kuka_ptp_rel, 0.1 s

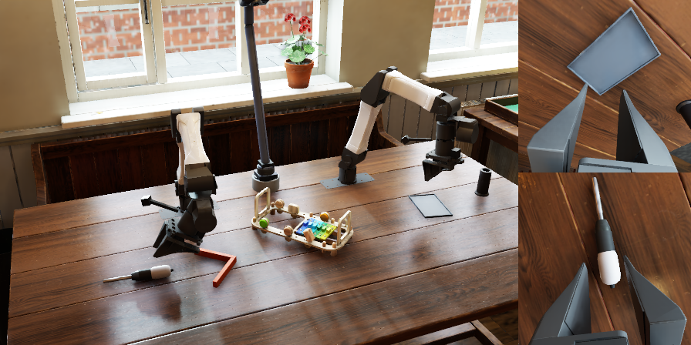R joints -7 23 94 64 121 -87, 403 -468 93, -8 -51 -85, -99 17 -1, 44. L joints -29 14 88 73 90 -4, 332 454 119, 6 4 -100, -42 91 1, 40. Camera 1708 -642 952, -84 30 -44, 34 94 -1

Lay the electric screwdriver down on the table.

R: PTP_REL {A1 0.00, A2 -0.09, A3 -0.20, A4 0.24, A5 0.00, A6 0.00}
